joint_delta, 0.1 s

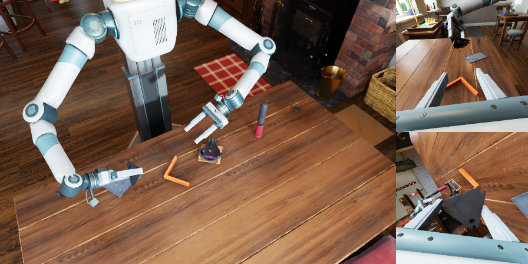R joints 42 54 -54 69 -49 80 24, 575 -329 171, -7 88 -47, -55 -43 -72, 101. L joints 55 42 -84 105 116 -25 -58, 536 -17 206, 6 -92 -40, -99 -10 8, 72. Torso joints 826. Base. Camera 1318 -408 1220, -58 31 -75, 49 87 -2

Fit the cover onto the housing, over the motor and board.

R459453530505604494530490 L397423647435559454267500 B500500500
